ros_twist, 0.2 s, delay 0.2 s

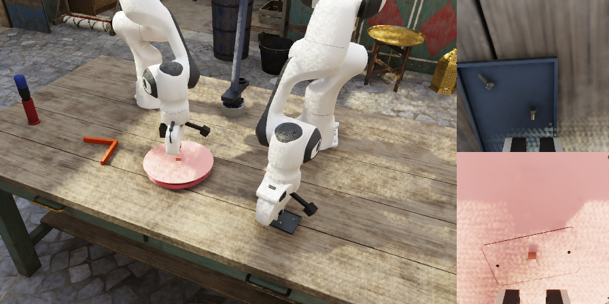R 432 -19 853, 0 1 -100, 93 36 0, 20. L 533 364 800, 0 0 -100, 98 -18 0, 10. Camera 1332 540 1603, -74 -31 -59, -40 92 2

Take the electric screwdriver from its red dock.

right_twist: {linear: {x: 0.001, y: 0.003, z: 0.008}, angular: {x: 0.00, y: 0.00, z: 0.00}}
right_gripper: {position: 0.020}
left_twist: {linear: {x: 0.000, y: 0.000, z: 0.000}, angular: {x: 0.00, y: 0.00, z: 0.00}}
left_gripper: {position: 0.010}
